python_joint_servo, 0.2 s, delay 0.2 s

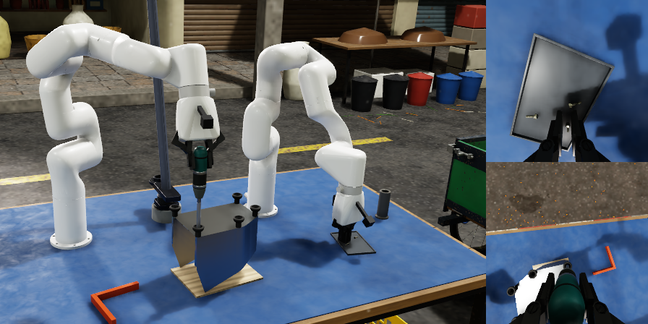R joints 33 -10 3 108 -15 66 -134, 490 -81 388, 38 -3 -92, -11 -99 -1, 34. L joints -45 1 19 155 -1 23 -16, 369 479 30, 0 0 -100, 16 -99 0, 12. Camera 1766 -600 882, -84 42 -34, 43 90 5
right.servo_j([0.578, -0.173, 0.048, 1.879, -0.265, 1.150, -2.330])
right.gripper.move(0.034)
left.servo_j([-0.780, 0.025, 0.328, 2.708, -0.020, 0.410, -0.275])
left.gripper.move(0.012)

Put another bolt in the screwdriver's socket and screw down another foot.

right.servo_j([0.579, -0.173, 0.049, 1.876, -0.265, 1.153, -2.330])
right.gripper.move(0.000)
left.servo_j([-0.780, 0.030, 0.327, 2.712, -0.024, 0.400, -0.272])
left.gripper.move(0.008)
